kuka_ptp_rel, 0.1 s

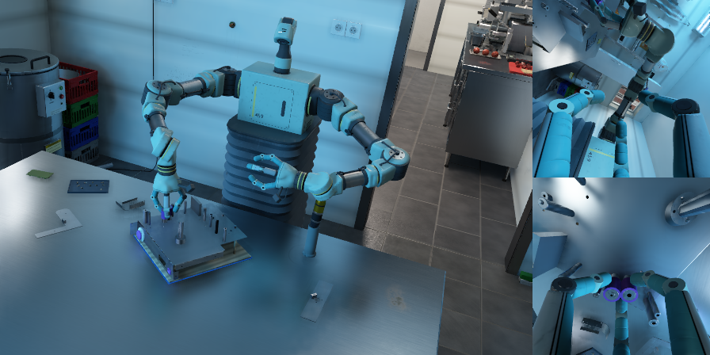R joints 93 23 -110 68 -103 87 -128, 600 -154 103, -3 5 -100, 83 -56 -5, 31, tips 0 -24 144, 20 12 143, -21 12 143. L joints 68 57 -85 107 -16 46 -57, 449 77 267, 0 -100 0, 87 0 49, 56, tips 0 36 146, 31 -18 147, -31 -18 147. Torso joints 340. Base. Camera 1908 573 1025, -85 -26 -46, -35 93 11

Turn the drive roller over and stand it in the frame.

R: PTP_REL {A1 0.02, A2 0.01, A3 0.00, A4 0.10, A5 -0.02, A6 -0.02, A7 0.10}
R: GRIP(47.8)
R: SET_index({index_x 1.2, index_y 0.5, index_z 0.7})
R: SET_middle({middle_x -1.0, middle_y 0.5, middle_z 0.7})
L: GRIP(55.7)
